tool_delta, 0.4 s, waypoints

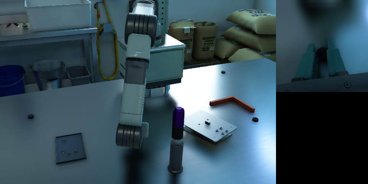R -6 578 889, 9 43 90, 99 0 -10, 22. Camera 1364, 0 44 90, 100 1 0

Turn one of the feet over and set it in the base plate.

R590515450473458520478
